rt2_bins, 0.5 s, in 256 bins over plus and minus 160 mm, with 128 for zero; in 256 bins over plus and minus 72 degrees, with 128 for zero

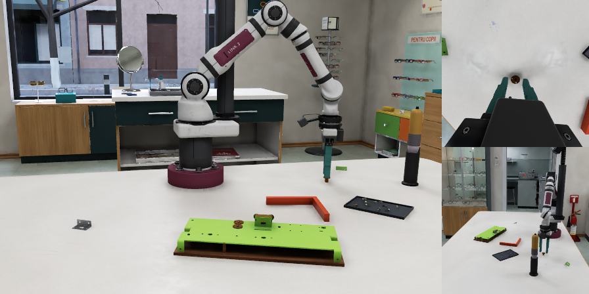R 90 388 32, 0 0 -100, 92 -38 1, 32. Camera 1318 -231 385, -95 22 -20, 23 97 1

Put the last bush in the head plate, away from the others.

0 128 128 121 128 128 128 152
